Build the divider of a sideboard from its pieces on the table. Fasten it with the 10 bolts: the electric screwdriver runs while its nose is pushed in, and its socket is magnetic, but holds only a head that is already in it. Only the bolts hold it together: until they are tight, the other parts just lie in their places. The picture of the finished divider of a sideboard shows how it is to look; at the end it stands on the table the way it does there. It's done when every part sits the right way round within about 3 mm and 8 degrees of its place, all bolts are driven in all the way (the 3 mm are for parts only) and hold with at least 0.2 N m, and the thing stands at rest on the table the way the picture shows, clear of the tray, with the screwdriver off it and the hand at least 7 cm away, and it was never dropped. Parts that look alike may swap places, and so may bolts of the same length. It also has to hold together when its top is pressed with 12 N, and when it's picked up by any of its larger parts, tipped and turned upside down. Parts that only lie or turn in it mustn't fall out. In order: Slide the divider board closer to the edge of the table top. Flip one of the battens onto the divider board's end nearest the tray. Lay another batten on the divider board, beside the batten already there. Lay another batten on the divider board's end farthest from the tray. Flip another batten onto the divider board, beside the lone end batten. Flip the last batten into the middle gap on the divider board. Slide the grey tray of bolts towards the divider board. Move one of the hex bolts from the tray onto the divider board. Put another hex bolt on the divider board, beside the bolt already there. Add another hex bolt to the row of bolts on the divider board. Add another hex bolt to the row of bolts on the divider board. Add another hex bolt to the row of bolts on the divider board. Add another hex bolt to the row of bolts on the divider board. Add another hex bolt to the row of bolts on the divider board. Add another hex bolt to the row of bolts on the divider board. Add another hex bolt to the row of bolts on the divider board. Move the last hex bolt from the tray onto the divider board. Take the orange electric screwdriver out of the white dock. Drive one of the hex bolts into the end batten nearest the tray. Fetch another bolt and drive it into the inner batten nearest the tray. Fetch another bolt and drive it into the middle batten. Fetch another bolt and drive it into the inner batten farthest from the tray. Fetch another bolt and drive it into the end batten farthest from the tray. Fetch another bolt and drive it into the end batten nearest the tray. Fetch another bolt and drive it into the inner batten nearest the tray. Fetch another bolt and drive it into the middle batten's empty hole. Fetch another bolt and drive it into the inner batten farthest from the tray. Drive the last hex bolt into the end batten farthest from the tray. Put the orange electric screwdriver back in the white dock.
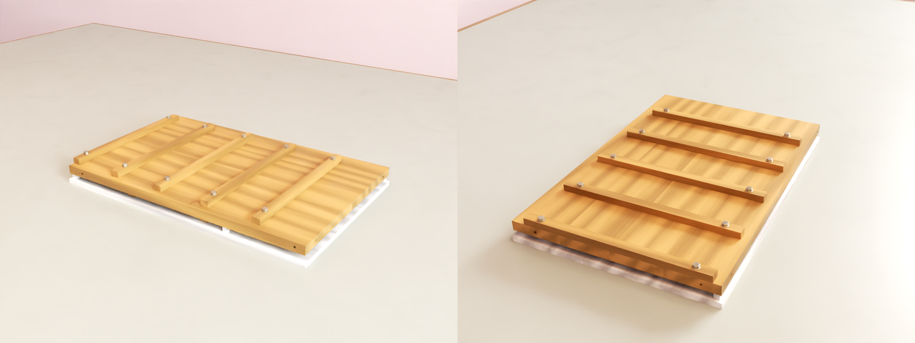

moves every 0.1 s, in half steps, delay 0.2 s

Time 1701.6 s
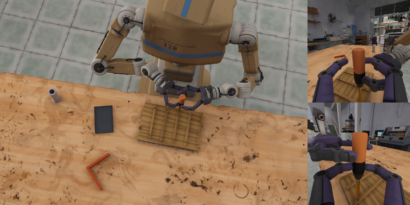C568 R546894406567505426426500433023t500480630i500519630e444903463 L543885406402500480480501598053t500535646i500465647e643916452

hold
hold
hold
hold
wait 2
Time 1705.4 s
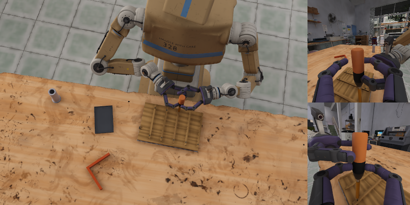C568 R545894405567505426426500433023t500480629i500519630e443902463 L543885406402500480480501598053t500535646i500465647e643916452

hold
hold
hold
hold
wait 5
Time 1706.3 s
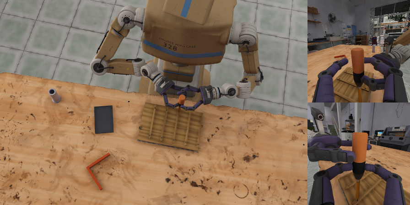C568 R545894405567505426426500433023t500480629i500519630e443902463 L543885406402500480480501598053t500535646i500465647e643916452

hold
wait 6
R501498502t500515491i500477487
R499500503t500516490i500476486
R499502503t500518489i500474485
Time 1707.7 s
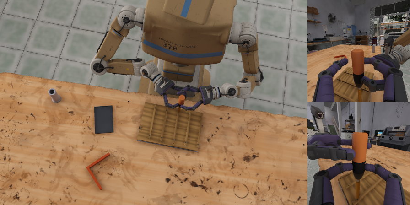C568 R545895405567505426426500433023t500480630i500519630e443902463 L543885406402500480480501598053t500535646i500465647e643916452

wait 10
R499498503
hold
R501498502
R501498502
hold
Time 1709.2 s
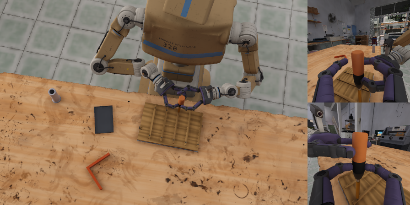C568 R545896405567505426426500433023t500480630i500519630e443902464 L543885406402500480480501598053t500535646i500465647e643916452

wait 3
Ri500474484
hold
hold
Lt500499500i500501500
Lt500497500i500504500
R499498503 L500500500t500493499i500511498
R499500503 L500504500t500485497i500522495
R501502502 L501508502t500478493i500532489
R501502502 L499508503t500504501i500494501
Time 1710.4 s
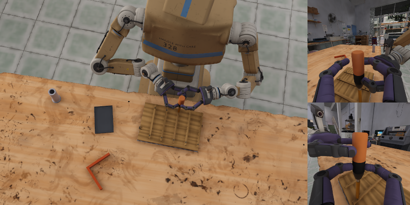C568 R545896405567505426426500433023t500480630i500519630e443902464 L543885406402500480480501598042t500530645i500472646e643916452

R500500500 L499504503i500487503
R502498499 L499502503t500512503i500485503
Lt500505501i500492501
Lt500501500i500499500
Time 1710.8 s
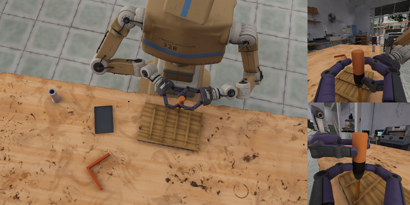C568 R545897405567505426426500433023t500480630i500519630e443903464 L543887406402500480480501598041t500530645i500472646e643916454

Lt500499500
Li500502500
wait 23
Rt500518489
hold
hold
hold
hold
hold
hold
hold
hold
hold
hold
hold
hold
hold
hold
hold
Lt500499500i500501500
L503498501t500497499i500505499
L505498502t500489497i500516496
L505498502t500483495i500525492
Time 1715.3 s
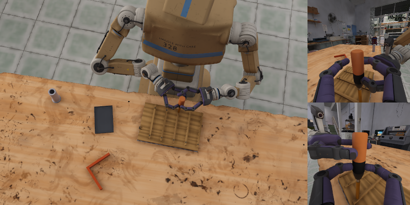C568 R545897405567505426426500433023t500480630i500519630e443903464 L543887406402500480480501598045t500531646i500469647e643916454

L503498501t500477493i500531488
Lt500482494i500527488
Lt500480493i500529488
hold
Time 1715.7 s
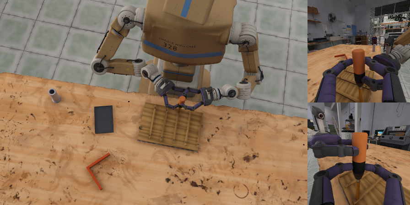C568 R546898405567505426426500433023t500480630i500519630e444903464 L544887406402500480480501598024t500521644i500480644e644916454

Li500530487
Li500530486
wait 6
Lt500478490i500533483
R499498503 Lt500476489i500535481
R498500501 L501500502t500475489i500537480
R498502501 L501502502
L501504502
R499502503
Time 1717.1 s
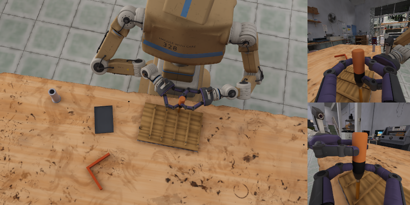C568 R545898405567505426426500433023t500480630i500519630e443903464 L544887406402500480480501598023t500520644i500480645e644916454

R499502503
hold
R499502503
L501502502
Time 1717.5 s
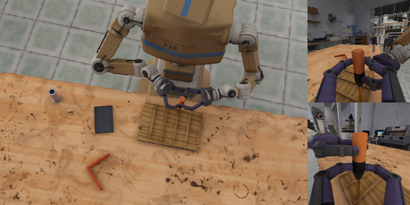C568 R545898405567505426426500433023t500480630i500519630e443903464 L544887406402500480480501598023t500520644i500480645e644916454

R500502504
hold
hold
hold
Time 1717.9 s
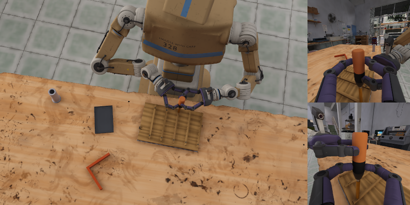C568 R545898405567505426426500433023t500480630i500519630e443903465 L544888406402500480480501598023t500520644i500480645e644916454

R499502503
R497502504 L499502503
hold
L500500500
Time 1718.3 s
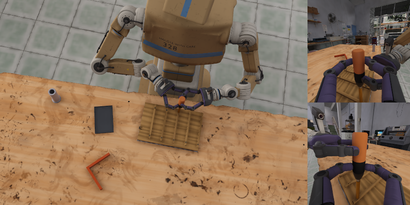C568 R545898405567505426426500433023t500480630i500519630e443903465 L544888406402500480480501598023t500520644i500480645e644916454

L502500499
L503502501
hold
R499500503
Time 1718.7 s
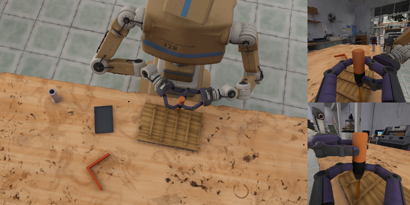C568 R545898405567505426426500433023t500480630i500519631e443903465 L543888406402500480480501598023t500520644i500481645e644916454

hold
L503502501
R499502503
hold
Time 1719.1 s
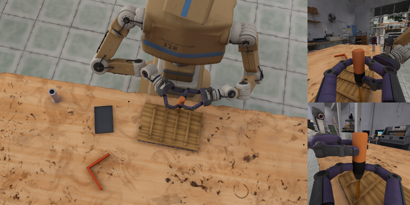C568 R545899405567505426426500433023t500480630i500519631e443903465 L544888406402500480480501598023t500520644i500481645e644916455

hold
R499502503 L500502500
hold
L498500501
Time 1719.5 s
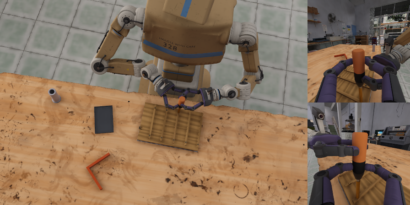C568 R545899405567505426426500433023t500480630i500519631e443903465 L544888406402500480480501598023t500520644i500481645e644916455

hold
L501500502
hold
L501502502
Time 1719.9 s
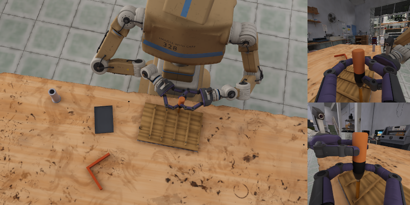C568 R545899405567505426426501433023t500480630i500519631e443903465 L543888406402500480480501598023t500520644i500481645e644916455

hold
R499500503
R498500501 L500500500
L502502499
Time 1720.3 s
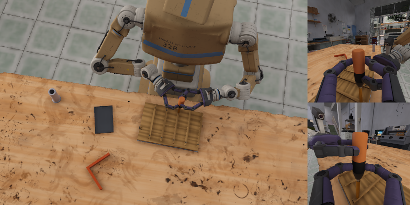C568 R545899405567505426426500433023t500480630i500519631e443903465 L543889406402500480480501598023t500520644i500481645e644916455

R499502503
Lt500474488
R497502504 L501502502
hold
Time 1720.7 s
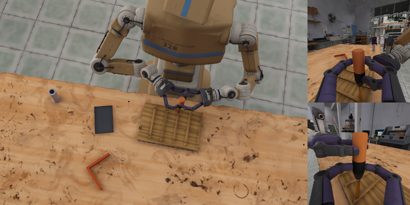C568 R545899405567505426426501433023t500480630i500519631e443903465 L544889406402500480480501598023t500520644i500481645e644916455

hold
L500502500
hold
L501502502
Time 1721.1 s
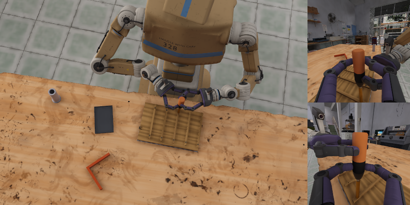C568 R545899405567505426426500433023t500480630i500519631e443903465 L543889406402500480480501598023t500520644i500481645e644916455

Rt500517490i500473483
Ri500472481 L500500504t500473487i500535482
R499500503i500473482
R501500502
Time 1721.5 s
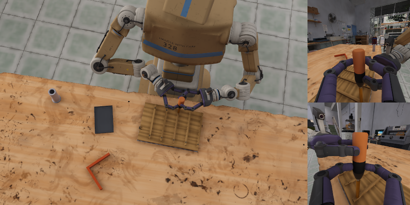C568 R545900405567505426426500433023t500480630i500519631e443903465 L543889406402500480480501598023t500521645i500481644e644916455

Rt500518489 L501502502
hold
hold
R502500504 L501502502
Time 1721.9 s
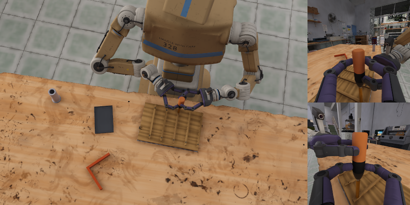C568 R545900405567505426426500433023t500480630i500519631e443903465 L543889406402500480480501598023t500520645i500481645e644916455

hold
hold
L499504503
R502502504
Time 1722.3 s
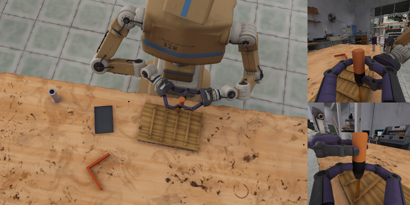C568 R545900405567505426426500433023t500480630i500519631e443904465 L543889406402500480480501598023t500520645i500481645e644916456

hold
L501502502
R501502502
hold
R502502504 L501504502
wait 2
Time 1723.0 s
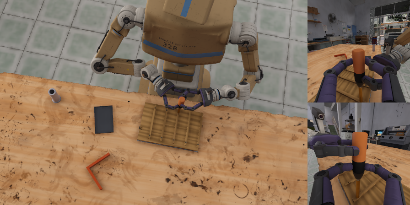C568 R545900405567505426426500433023t500480630i500519631e443904466 L544889406402500480480501598023t500520645i500481645e644916456

hold
hold
R502500504 L501500502
R501498502 L501498502
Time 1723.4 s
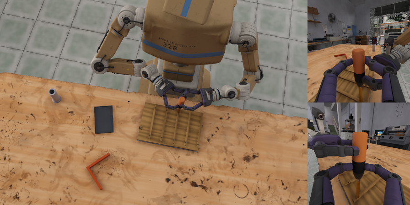C568 R545900405567505426426500433023t500480630i500519631e443904466 L544889406402500480480501598023t500520645i500481645e644916456

R501496502 L500496500
R502496504
R502496504 L501496502
hold
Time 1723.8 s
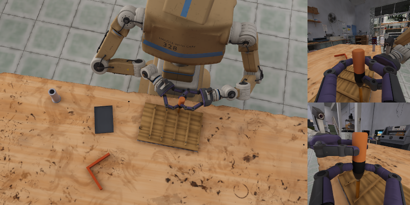C568 R545899405567505426426500433023t500480630i500519631e443904465 L544889406402500480480501598023t500520645i500481645e644916455

R501498502
hold
hold
hold
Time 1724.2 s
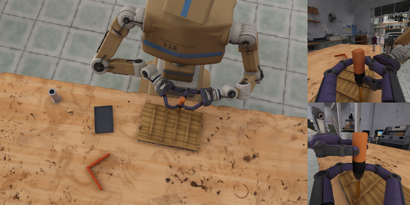C568 R545899405567505426426500433023t500480630i500519631e443904465 L544889406402500480480501598023t500520645i500481645e644916455

hold
hold
hold
hold
